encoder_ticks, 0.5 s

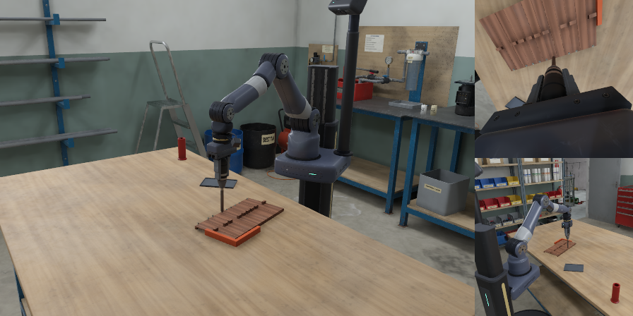R joints 9 51 56 -1 72 -91, 629 -96 158, 0 -1 -100, 99 -15 0, 35. Torso joints 466. Base. Camera 1839 624 660, -84 -46 -30, -48 88 0
2154,2631,2690,2040,2868,1018,35,466,0,0,2048

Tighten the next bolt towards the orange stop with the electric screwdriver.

2154,2635,2695,2040,2859,1018,1,466,0,0,2048
